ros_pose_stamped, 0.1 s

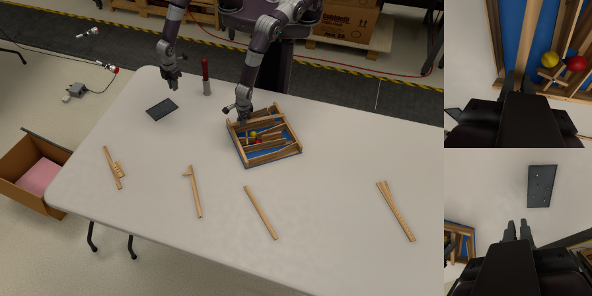R 461 -351 192, 0 1 -100, -38 -93 0, 14. L 480 -1 70, -9 -6 -99, 85 52 -11, 19. Base. Camera 1621 335 1372, -58 -23 -78, -32 95 -4
right_pose: {position: {x: 0.4615, y: -0.3515, z: 0.1917}, orientation: {x: -0.982, y: 0.191, z: 0.001, w: 0.003}}
right_gripper: {position: 0.0137}
left_pose: {position: {x: 0.4803, y: -0.0015, z: 0.0702}, orientation: {x: -0.488, y: -0.871, z: 0.049, w: 0.023}}
left_gripper: {position: 0.0189}
base: {forward: 0.0000, left: 0.0000, turn_left: 0.000}

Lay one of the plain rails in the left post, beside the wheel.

right_pose: {position: {x: 0.4617, y: -0.3512, z: 0.1917}, orientation: {x: -0.982, y: 0.191, z: 0.002, w: 0.002}}
left_pose: {position: {x: 0.4810, y: -0.0013, z: 0.0647}, orientation: {x: -0.487, y: -0.871, z: 0.059, w: 0.030}}
left_gripper: {position: 0.0093}
base: {forward: 0.0001, left: 0.0001, turn_left: 0.000}
